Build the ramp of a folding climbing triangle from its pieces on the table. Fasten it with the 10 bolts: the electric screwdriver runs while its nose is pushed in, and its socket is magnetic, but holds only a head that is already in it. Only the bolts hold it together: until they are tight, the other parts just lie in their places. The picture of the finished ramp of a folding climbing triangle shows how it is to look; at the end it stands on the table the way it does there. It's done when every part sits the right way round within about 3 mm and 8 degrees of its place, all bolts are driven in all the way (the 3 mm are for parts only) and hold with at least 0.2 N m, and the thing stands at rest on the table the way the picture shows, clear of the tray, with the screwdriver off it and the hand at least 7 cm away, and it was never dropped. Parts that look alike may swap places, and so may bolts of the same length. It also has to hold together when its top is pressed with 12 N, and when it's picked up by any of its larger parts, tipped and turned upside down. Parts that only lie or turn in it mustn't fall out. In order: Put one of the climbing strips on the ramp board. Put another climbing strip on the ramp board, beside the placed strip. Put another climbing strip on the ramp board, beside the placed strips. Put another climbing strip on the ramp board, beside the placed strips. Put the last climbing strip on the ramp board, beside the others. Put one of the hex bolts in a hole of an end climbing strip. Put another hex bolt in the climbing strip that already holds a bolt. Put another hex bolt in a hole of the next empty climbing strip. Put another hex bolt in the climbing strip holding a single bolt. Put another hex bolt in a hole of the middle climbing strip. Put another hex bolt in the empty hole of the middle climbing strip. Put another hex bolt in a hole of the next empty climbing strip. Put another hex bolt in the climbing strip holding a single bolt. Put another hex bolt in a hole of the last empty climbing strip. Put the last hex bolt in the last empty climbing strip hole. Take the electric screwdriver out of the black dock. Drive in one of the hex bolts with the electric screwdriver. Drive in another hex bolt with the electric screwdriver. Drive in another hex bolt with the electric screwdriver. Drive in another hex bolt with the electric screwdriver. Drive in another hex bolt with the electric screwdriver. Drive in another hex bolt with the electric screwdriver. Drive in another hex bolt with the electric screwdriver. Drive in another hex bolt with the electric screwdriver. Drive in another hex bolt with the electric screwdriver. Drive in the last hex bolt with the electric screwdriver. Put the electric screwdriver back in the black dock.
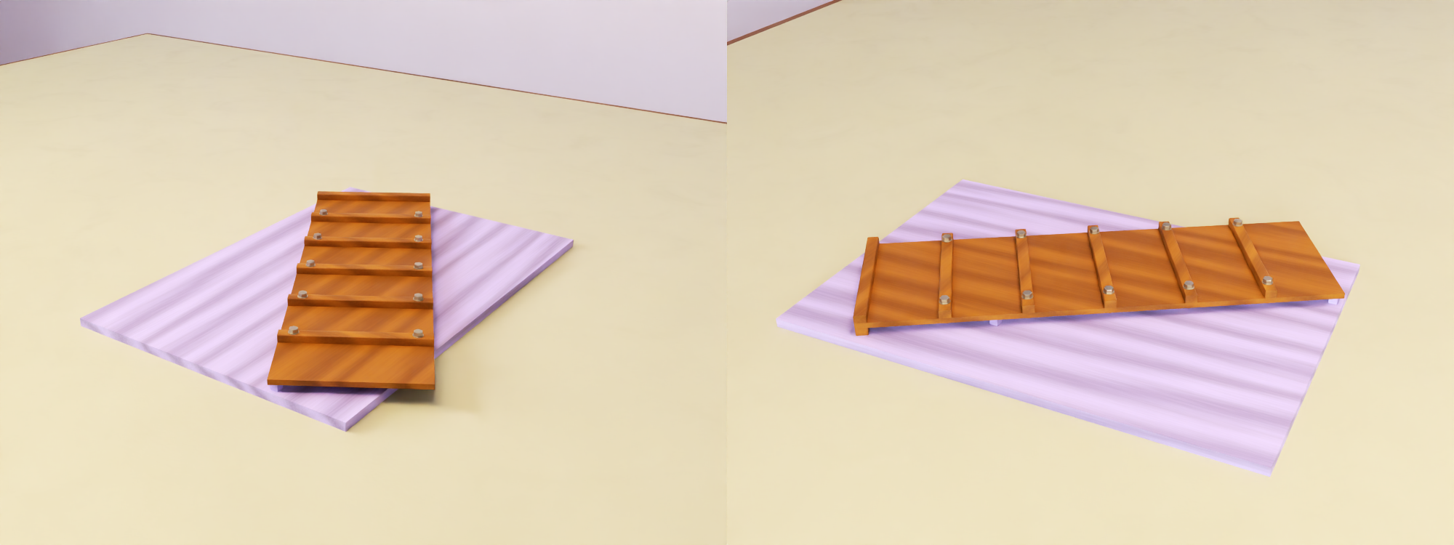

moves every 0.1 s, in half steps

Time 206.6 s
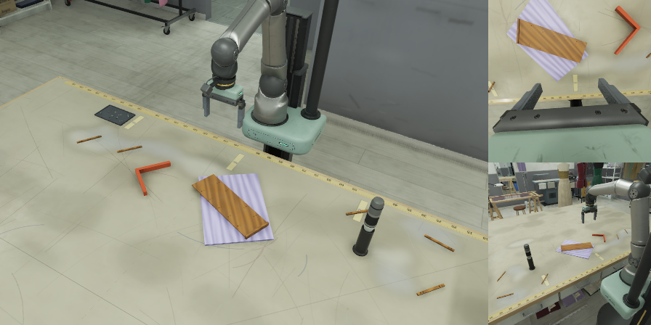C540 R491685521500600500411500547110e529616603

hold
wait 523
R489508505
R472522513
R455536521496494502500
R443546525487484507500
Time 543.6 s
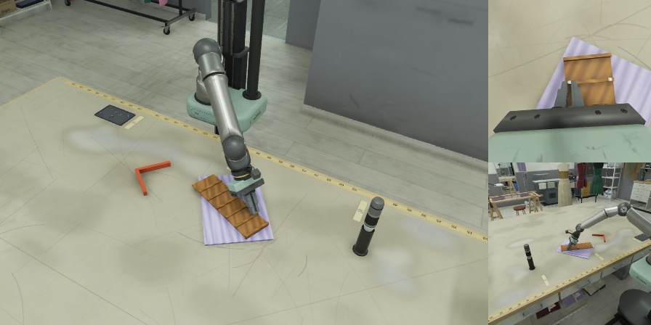C540 R521751484533587463423502436006e474656581

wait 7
R500502500
R500504500
hold
R500502500
R500502500
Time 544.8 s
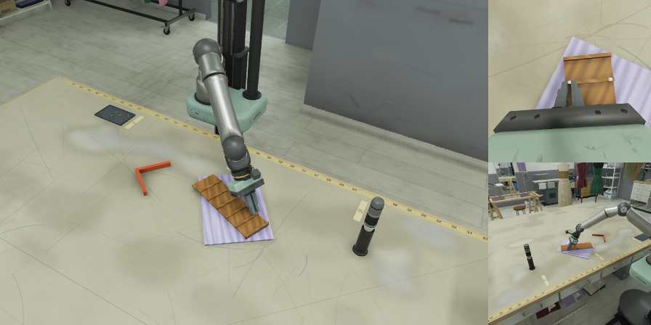C540 R521751484533587463423502436006e474657580

R500502500500500500514
R500500500500500500507
hold
hold
hold
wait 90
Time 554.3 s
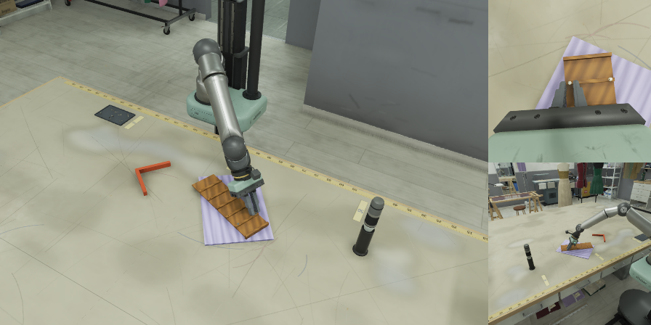C540 R521751484533587463423502436013e474657580

R493480505
R486456514500500500509
R463452536504506500500
R443464556506512503500e488434551
R432476566509520507500
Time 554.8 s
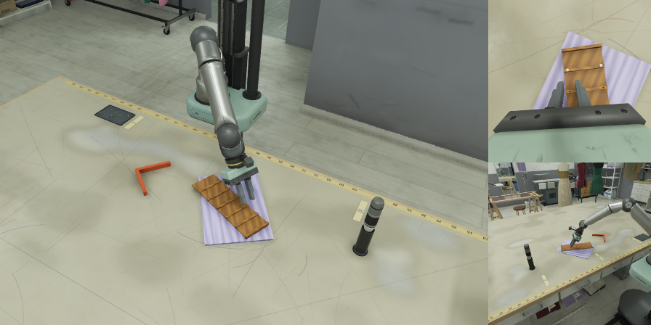C540 R513742491531588463420502440022e472646588

R433488568513526510500
R436496567515530508500
R438496565517532508500
R440498561517534508500
R440498559517534508500
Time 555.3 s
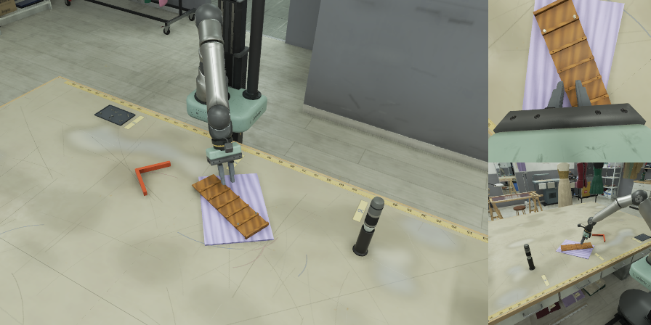C540 R495740509514594469406502465022e475633601

R440498561517532506500
R440500563518532504500
R438500563520532504500
R440498563520532502500
R440500561518532502500
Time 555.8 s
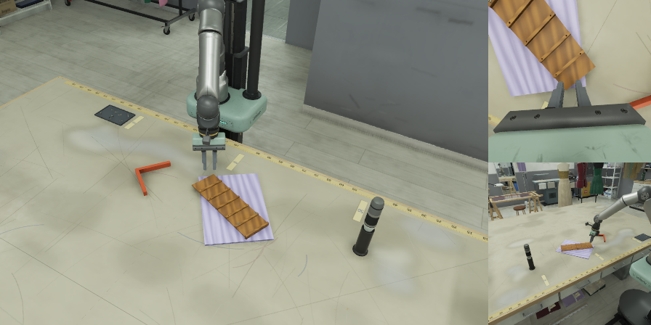C540 R478740526503598483400502495022e476627609

R440502561518532500500
R442500560518532498500
R440498559518532498500
R442498560518530498500
R442498560517532496500
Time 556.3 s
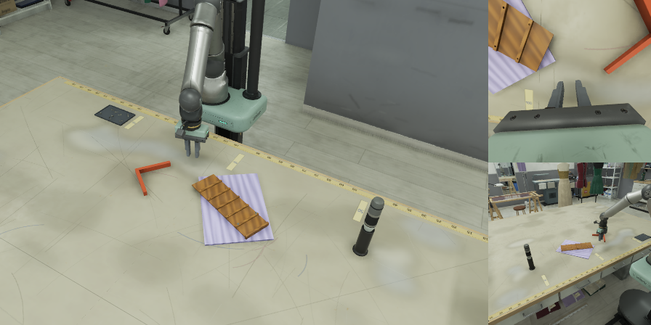C540 R462739543501600499403501526022e473624614

R440498559517532494500
R438498559517532494500
R438500559517532492500
R438500561515532492500
R436500559515532492500
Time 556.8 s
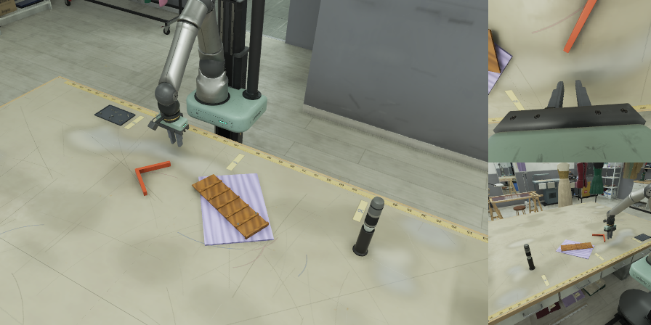C540 R445739559509599512416501555022e466623617

R439498557515532490500
R437498555516530488500
R437496557514530488500
R436498559512532487500
R439498557512532487500
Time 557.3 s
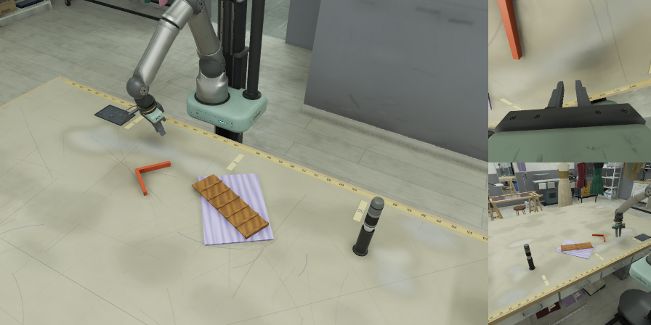C540 R428738575526595520437501577022e457624617

R439500557512532487500
R439500557510532485500
R439500557508532485500
R441502557508532485500
R440500559506532485500
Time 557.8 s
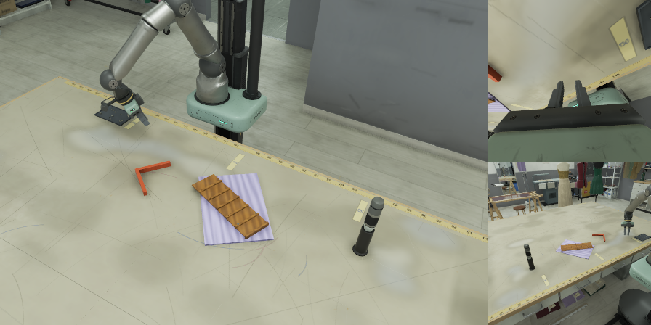C540 R411738591544588517463500593022e444628617

R436500561506532485500e446524497
R436498561504532482500
R440498559504530482500
R438500559502530482500
R437500557500532482500
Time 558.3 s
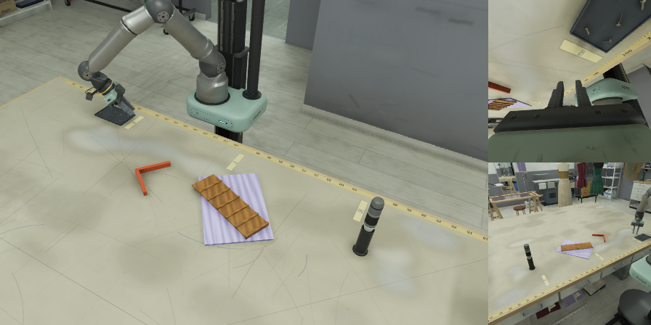C540 R394738607562579504493500600022e427636619

R434500559500532484500
R436498561500532484500
R434502561498532484500
R432506562498530484500
R434514563497524488500
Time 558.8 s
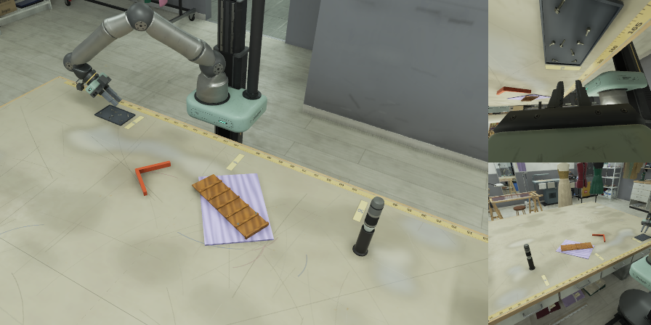C540 R375738624572568483523500597022e408647627

R438522561497516492500
R454530547498510496500
R475538525
R491528509
R496512503500500500500
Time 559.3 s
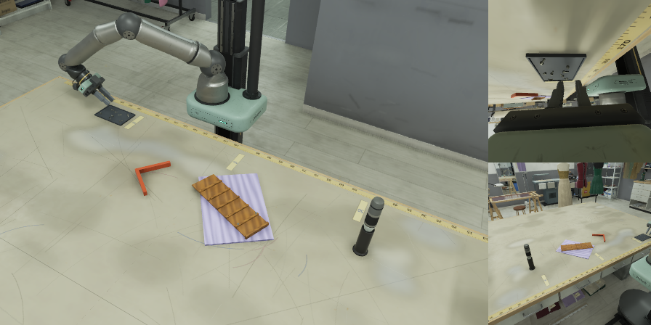C540 R365746635573564476531500595022e397658634

hold
hold
hold
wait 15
R502506498500500500490
R504518497
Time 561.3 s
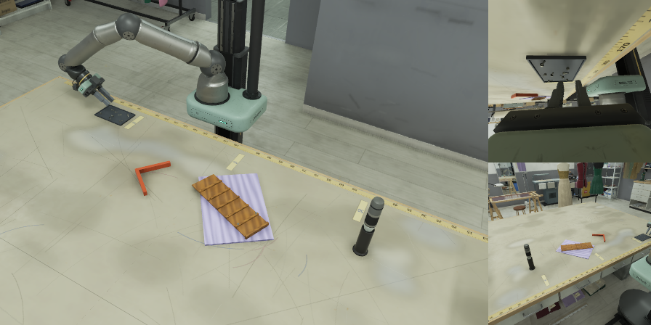C540 R365746635573564476532500595020e396659634

R504526497
R504526498
R502522500e495516491
R500516500
R500510498
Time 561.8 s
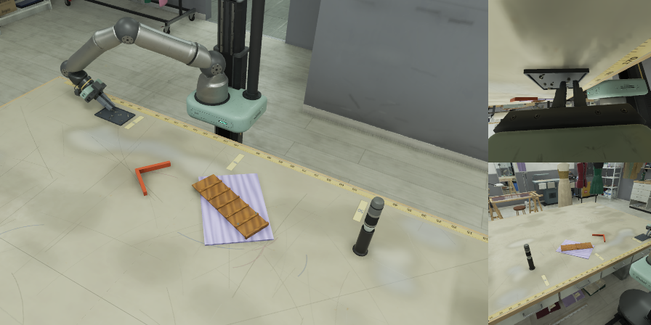C540 R366753634573564476531500595012e395662633

R500508500
R500506500
R498504500
hold
hold
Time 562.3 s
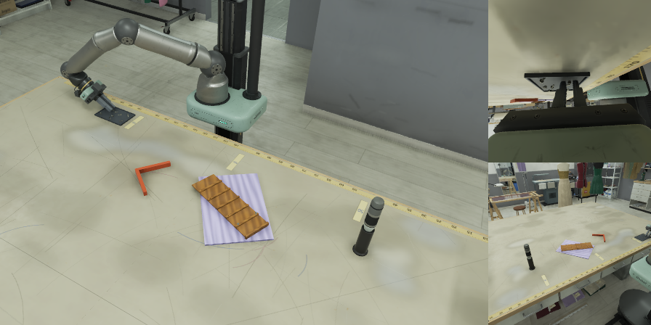C540 R365754634573564476532500595012e395663633

hold
hold
hold
hold
hold
hold
hold
R500502500500500500488
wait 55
R502482496
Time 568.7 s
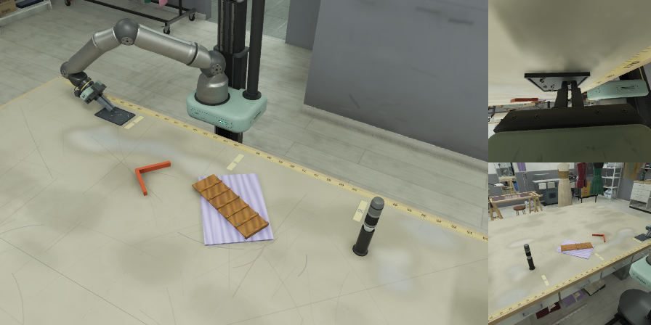C540 R365754634573564476532500595006e394663633

R507454495500498500500
R519438478502494502500
R534438456503488506500
R548450437503480510500
R557468432502472514500
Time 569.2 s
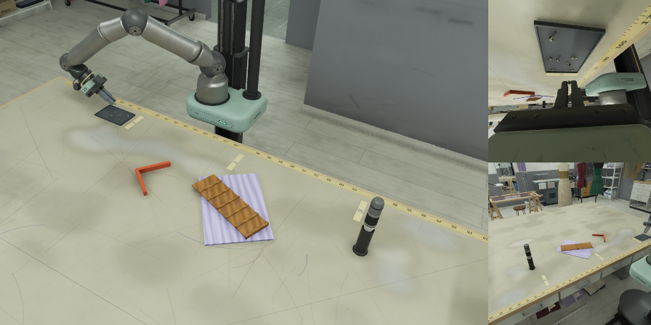C540 R372740625571568483523500597006e406650627

R557482432502468516500
R556492436502468516500
R556498436500468516500
R556500434500468516500
R556500436500468518500
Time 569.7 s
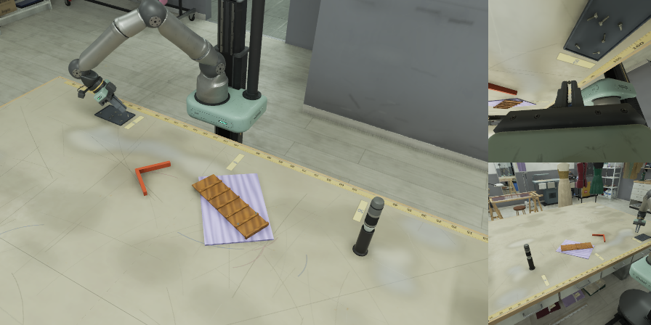C540 R388737607561579505492500600006e424638618

R556500436498468518500
R556498436496468518500
R556500438494468517500
R556500438492468515500
R554498438492468515500e556482489
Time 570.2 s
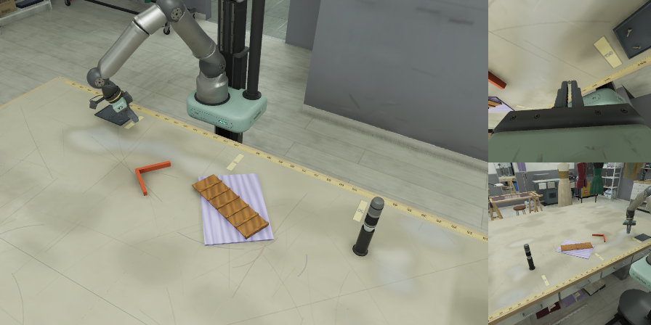C540 R404737590544588517462501593006e441631615

R554498438492468515500
R554498436492468515500
R554500438490470515500
R554500436488470513500
R554498438488468513500
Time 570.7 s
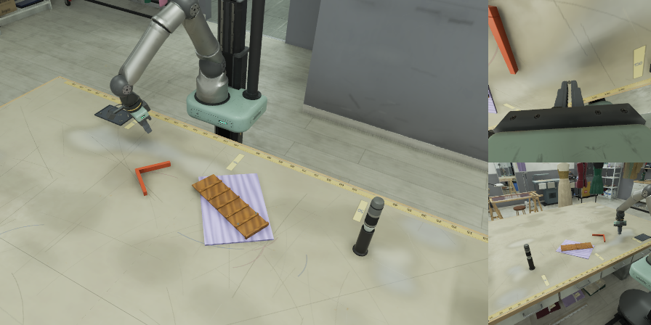C540 R419737572525595520436501577006e454627613

R552498438486468512500
R552498440486468512500
R554500440485468510500
R554502440485468508500
R554500440485468508500
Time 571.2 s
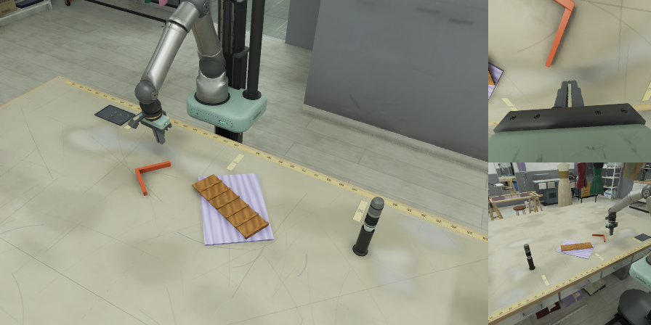C540 R434737556510599512415502553006e462626613

R552498438485468508500
R552498438483468506500
R552500440483468506500
R552500440483468506500
R554502438481468504500
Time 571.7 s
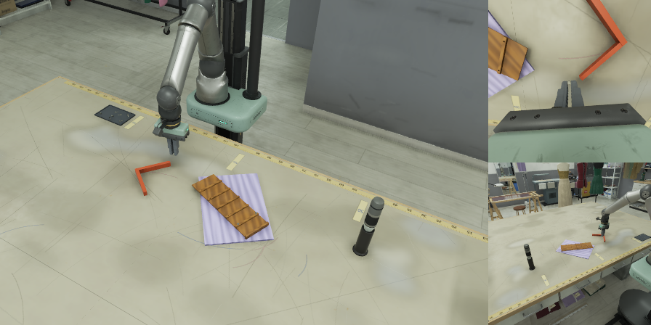C540 R448737539501600499403502525006e468627611

R550502438482468502500
R550500440482468500500
R554498440482468500500
R553498442482468500500
R551498442482468498500
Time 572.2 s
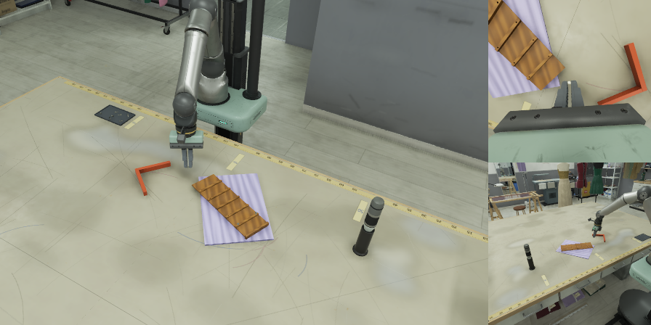C540 R463737522503598483400502493006e469629607

R549500442482468496500
R552502440482468496500
R552500440482470496500
R552500440483470494500
R550502440483468492500
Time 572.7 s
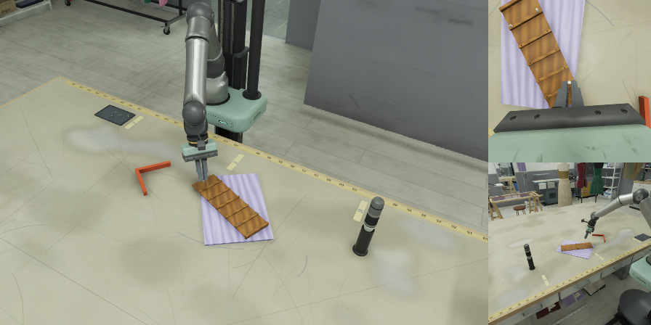C540 R477737505515594470407503463006e467634600

R548504439483468490500
R550508438485468490500
R555512432487470490500
R557520430489476493500
R554526434491486495500
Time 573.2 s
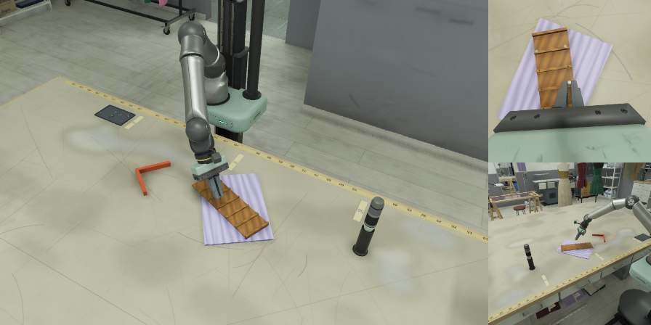C540 R492740487532588465421504438006e461647588

R542534453495492495500
R521540476
R505530493500500500500
hold
hold
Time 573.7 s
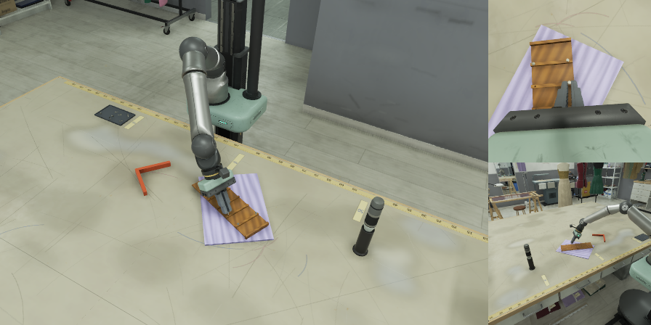C540 R497747481535587464424504435006e463656581

hold
hold
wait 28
R500504500
R502508502
R502508502e508500499
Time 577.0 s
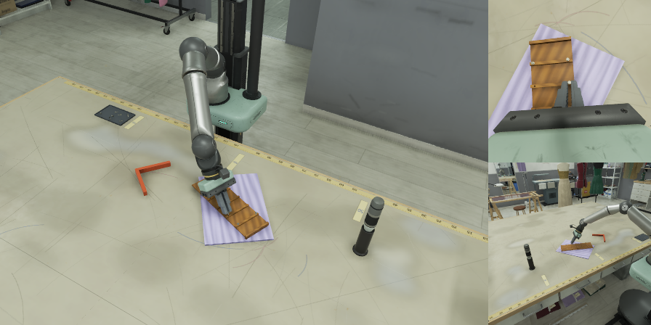C540 R498748481535587464424504436006e463656581

R500506500
R500506500
R500506502
R500506502
R500506500
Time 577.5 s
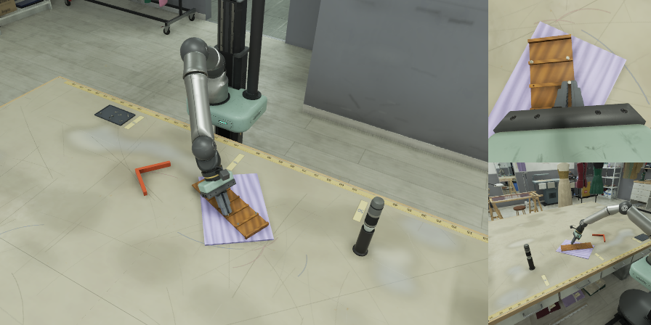C540 R497750481534587464424504436006e464657581

hold
hold
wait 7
R500502502
R500504502
R500506500
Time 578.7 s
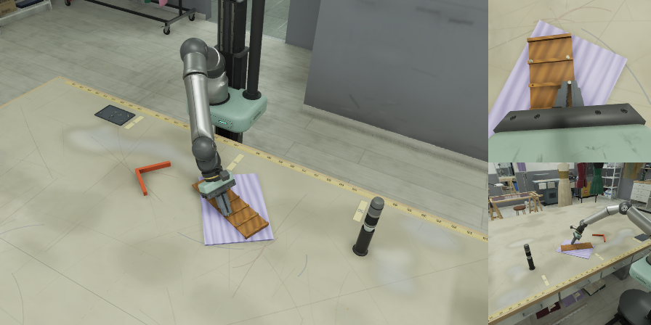C540 R497751481534587464424504436006e463657581

hold
R500502500
R500502500500500500515
R500502500500500500507
hold
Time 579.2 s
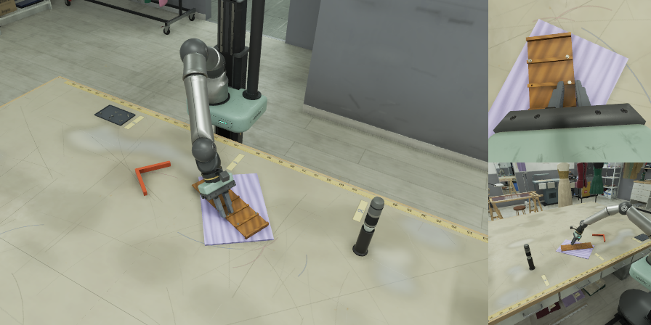C540 R497751481534587464424504436021e463657581

hold
hold
hold
hold
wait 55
R500498502
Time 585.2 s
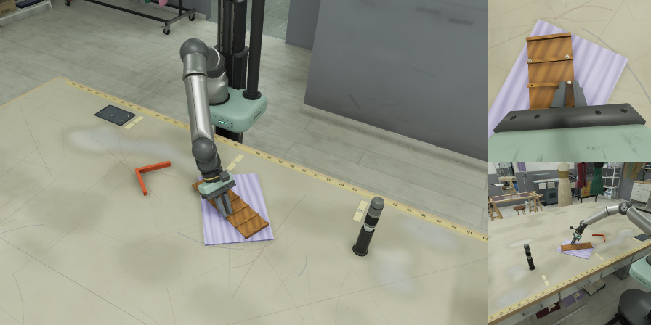C540 R497751481534587464424504436013e463657581

R495478507
R486454516502502500509
R465450540504506502500
R444464564509512507500
R433476572513520510500
